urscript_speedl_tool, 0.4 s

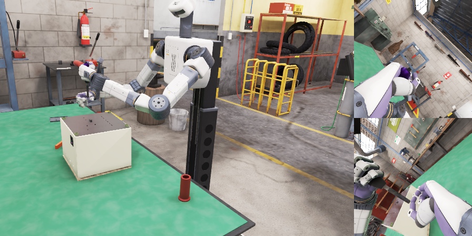R -459 431 1480, 58 -1 -81, -81 1 -58, 0, tips 18 39 106, 20 50 107, 7 43 68, -10 41 61, -21 40 55. L -457 257 1550, -1 -9 100, 99 13 2, 0, tips 35 -64 102, 20 -38 68, 6 -37 67, -9 -33 63, -22 -31 61. Base. Camera 655, 2 32 95, 100 -5 0

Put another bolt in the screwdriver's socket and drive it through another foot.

speedl(in_tool([-0.029, -0.001, -0.033, 0.00, -0.02, -0.01]), a=5) # right
rq_move(255) # right
set_thumb([-0.002, -0.006, 0.003]) # right
set_index([-0.003, 0.014, 0.004]) # right
set_middle([-0.001, 0.001, 0.006]) # right
set_ring([0.000, 0.000, 0.005]) # right
set_little([0.000, -0.002, 0.005]) # right
speedl(in_tool([0.000, 0.007, -0.038, 0.12, -0.03, 0.01]), a=5) # left
rq_move(255) # left
set_thumb([0.000, 0.000, 0.000]) # left
set_index([-0.001, 0.002, -0.002]) # left
set_middle([-0.003, 0.000, 0.000]) # left
set_ring([0.000, 0.000, 0.000]) # left
set_little([0.000, 0.000, 0.000]) # left
set_base([0.000, 0.000, 0.000])
